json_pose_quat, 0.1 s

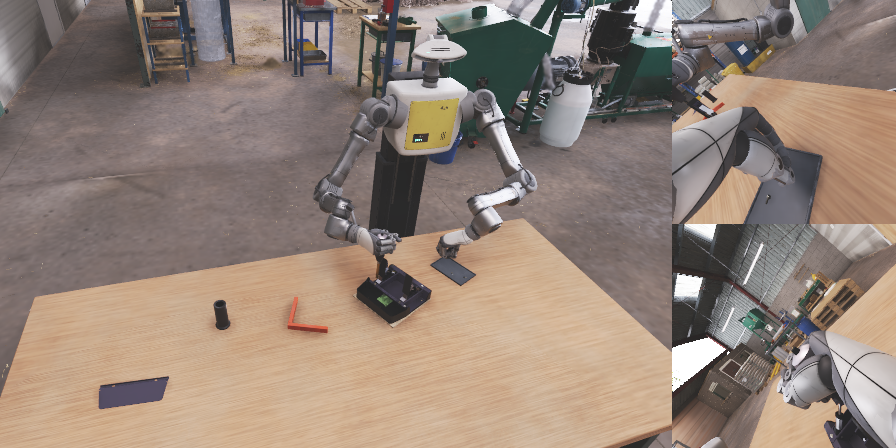R 637 -328 1005, 16 99 2, 99 -16 2, 0, tips 22 62 116, 21 39 76, 6 37 75, -10 34 69. L 537 -68 795, -3 -1 -100, 35 93 -2, 0, tips 19 -46 123, 20 -57 124, 7 -48 69, -11 -46 61. Base. Camera 1684 -879 1892, -78 24 -58, 27 96 4
{"right": {"position": [0.637, -0.328, 1.005], "rotation": [0.455, -0.531, -0.459, -0.548], "gripper": 0.000, "thumb": [0.022, 0.062, 0.116], "index": [0.021, 0.039, 0.076], "middle": [0.006, 0.037, 0.075], "ring": [-0.010, 0.034, 0.069]}, "left": {"position": [0.537, -0.068, 0.795], "rotation": [0.016, -0.181, -0.983, 0.008], "gripper": 0.000, "thumb": [0.019, -0.046, 0.123], "index": [0.020, -0.057, 0.124], "middle": [0.007, -0.048, 0.069], "ring": [-0.011, -0.046, 0.061]}, "base": [0.000, 0.000, 0.000]}

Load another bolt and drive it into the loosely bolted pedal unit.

{"right": {"position": [0.647, -0.320, 1.040], "rotation": [0.458, -0.528, -0.467, -0.542], "thumb": [0.023, 0.069, 0.112], "index": [0.022, 0.047, 0.061], "middle": [0.006, 0.046, 0.062], "ring": [-0.011, 0.044, 0.059]}, "left": {"position": [0.544, -0.071, 0.807], "rotation": [-0.039, -0.196, -0.979, 0.043], "thumb": [0.020, -0.052, 0.121], "index": [0.020, -0.052, 0.120]}}
